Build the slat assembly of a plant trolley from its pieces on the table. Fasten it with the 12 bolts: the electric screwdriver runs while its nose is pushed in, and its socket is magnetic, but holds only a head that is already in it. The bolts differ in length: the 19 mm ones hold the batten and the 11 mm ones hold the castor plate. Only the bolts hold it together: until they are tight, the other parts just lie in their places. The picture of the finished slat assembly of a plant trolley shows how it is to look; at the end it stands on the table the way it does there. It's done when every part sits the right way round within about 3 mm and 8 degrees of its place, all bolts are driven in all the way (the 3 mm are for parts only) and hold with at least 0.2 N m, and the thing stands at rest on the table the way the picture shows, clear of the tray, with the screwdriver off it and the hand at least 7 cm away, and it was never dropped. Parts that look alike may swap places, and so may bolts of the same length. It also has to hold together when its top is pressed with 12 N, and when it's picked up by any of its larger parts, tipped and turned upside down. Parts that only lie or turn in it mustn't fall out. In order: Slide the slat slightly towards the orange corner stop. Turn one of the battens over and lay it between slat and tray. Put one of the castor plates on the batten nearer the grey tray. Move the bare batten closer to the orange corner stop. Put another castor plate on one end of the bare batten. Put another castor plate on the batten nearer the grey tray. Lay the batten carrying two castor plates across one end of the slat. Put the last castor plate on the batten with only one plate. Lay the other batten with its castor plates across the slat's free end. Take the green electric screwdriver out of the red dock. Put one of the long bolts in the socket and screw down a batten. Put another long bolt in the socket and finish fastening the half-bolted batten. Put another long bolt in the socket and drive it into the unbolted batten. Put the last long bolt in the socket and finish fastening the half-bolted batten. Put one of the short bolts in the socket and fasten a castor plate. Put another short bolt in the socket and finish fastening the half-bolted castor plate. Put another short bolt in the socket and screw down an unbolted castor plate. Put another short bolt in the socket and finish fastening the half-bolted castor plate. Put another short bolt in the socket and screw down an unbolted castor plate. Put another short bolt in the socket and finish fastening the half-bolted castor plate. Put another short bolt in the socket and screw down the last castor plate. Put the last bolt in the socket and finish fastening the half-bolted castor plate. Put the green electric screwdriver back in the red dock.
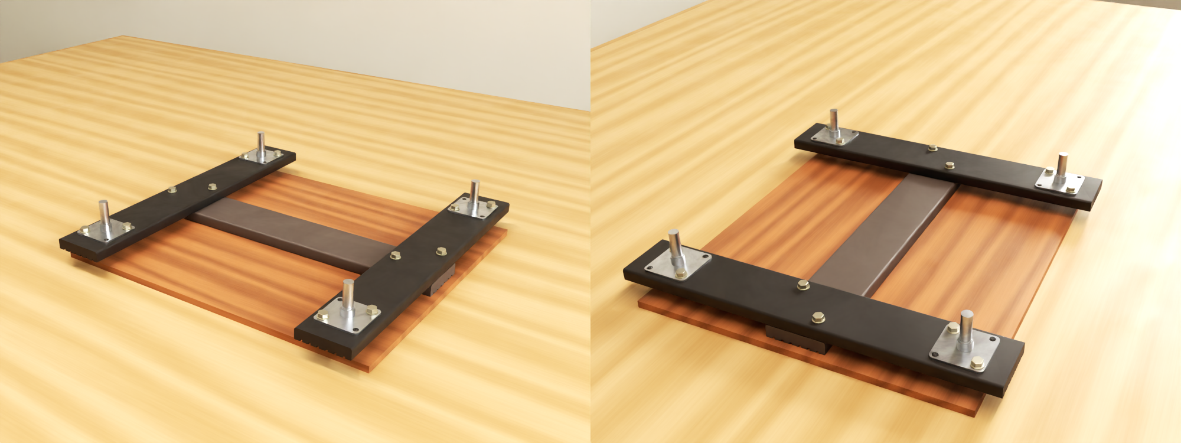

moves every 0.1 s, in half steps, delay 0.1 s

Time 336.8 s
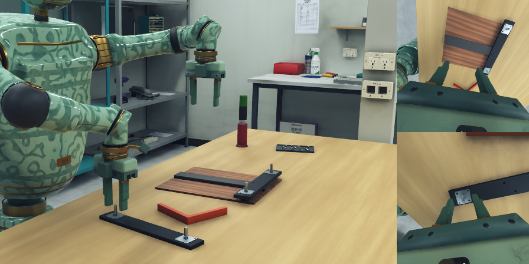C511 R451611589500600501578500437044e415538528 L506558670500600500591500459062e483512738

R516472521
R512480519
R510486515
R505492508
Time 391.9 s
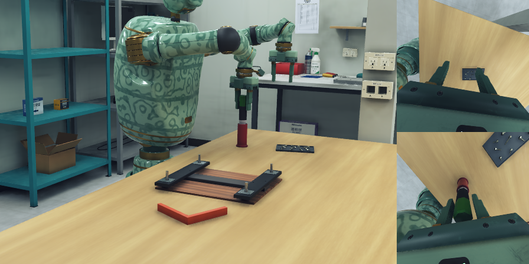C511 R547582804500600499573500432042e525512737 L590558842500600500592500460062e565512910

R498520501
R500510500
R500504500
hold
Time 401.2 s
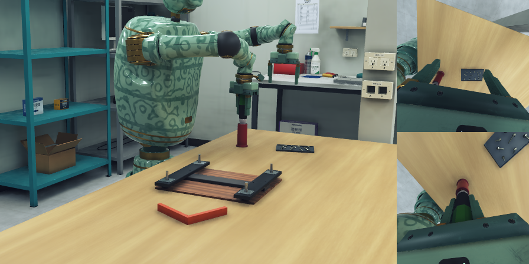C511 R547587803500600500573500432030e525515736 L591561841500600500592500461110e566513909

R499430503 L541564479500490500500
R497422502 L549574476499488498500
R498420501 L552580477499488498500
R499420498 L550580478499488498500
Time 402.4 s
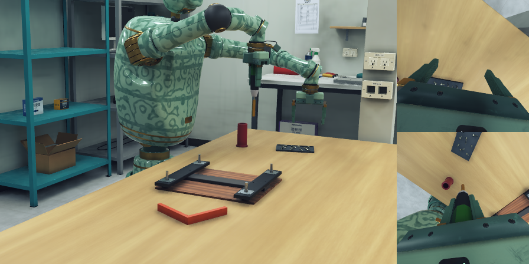C511 R557556783500600500543500410030e516493725 L617600829499600500598501482110e576531888

R545494403499550498500
R544492404499550498500
R539494412500546500500
R535496424500540500500
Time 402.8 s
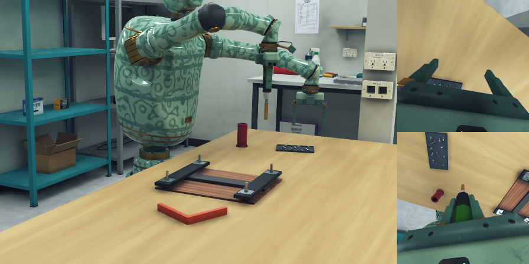C511 R566555763500600501509501400030e511493717 L617601829500600500598500482110e576532887

R527498445497530499500
R516496466497518499500
R508496486499508498500
R502496496
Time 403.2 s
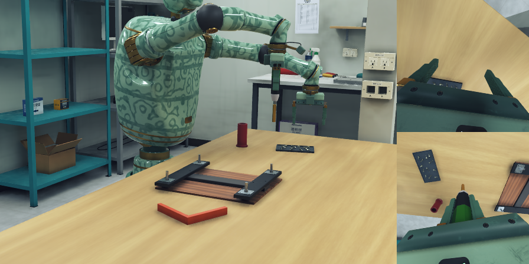C511 R571555752500600500490500401030e510493714 L617601829500600500598500482110e576532888

hold
R498496501500500500500
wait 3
B500495500
B500484499
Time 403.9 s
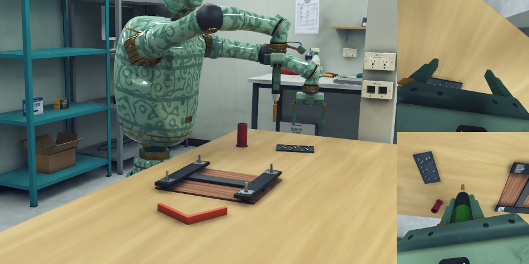C511 R571555752500600500489500401030e510494714 L617601829500600500598500482110e576532888

B500470499
B500457499
B499447498
B499442498
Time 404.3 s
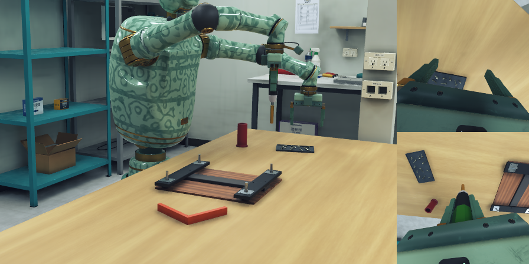C511 R566555742500600500489500401030e504494704 L613601819500600500598500482110e572532877

B500441498
B500444498
B499452498
B499463499
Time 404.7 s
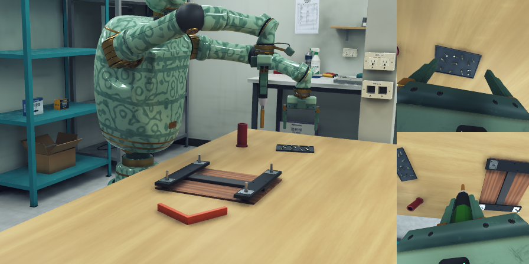C511 R555555720500600500489500401030e493494682 L602601796500600500598500481110e561532855

R499496506 B500478500
hold
hold
hold
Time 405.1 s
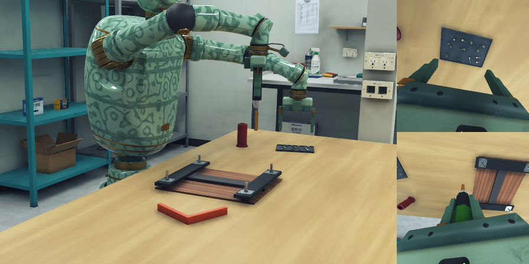C511 R550555710500600500488500401030e488494673 L597600786500600500598500481110e557532846

hold
hold
hold
hold
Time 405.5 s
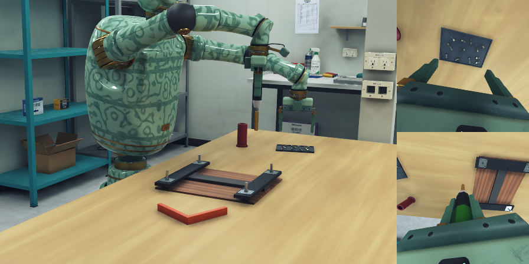C511 R550555710500600500488500401030e488494673 L597601787500600500598500481110e557532846

hold
hold
hold
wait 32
L498504501
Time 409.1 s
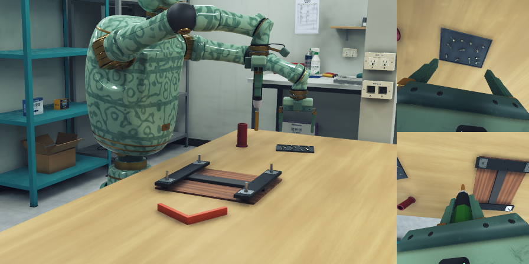C511 R550555711500600500488500401030e488494673 L597601787500600500598500481110e557532846

L499510503
L499518506500498500500
L498524508
L496524509
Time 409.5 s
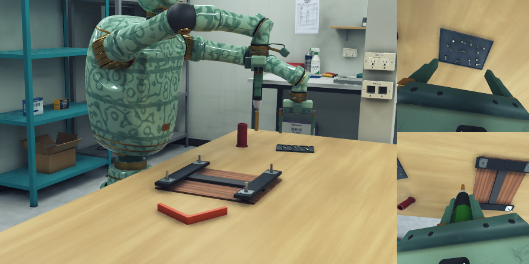C511 R550555711500600500488500401030e488494673 L597604788500600500598500482110e557533846

L497520507
L498512504
L499504503499498498500
hold
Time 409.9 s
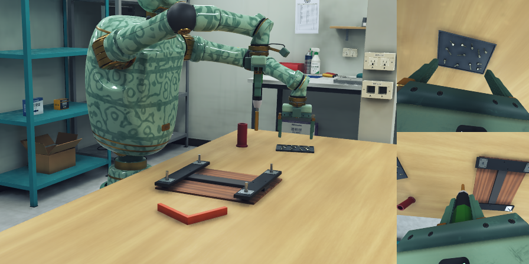C511 R550555711500600500488500401030e488494673 L597607789500600500598500482110e556535846

hold
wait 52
L497498499500500500460
L494500502500492500460
L489504505500480500460
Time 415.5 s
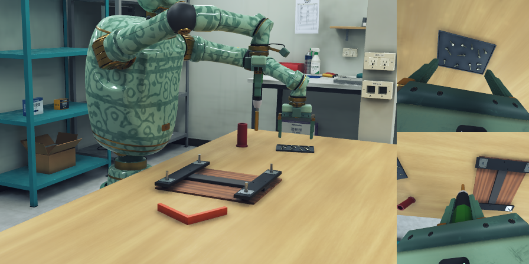C511 R550555711500600500488500401030e488494673 L597607789500600500598500483099e556535847

L480512510500462500460
L472518513500444500460
L468520513500434500481
L469518515500436500500
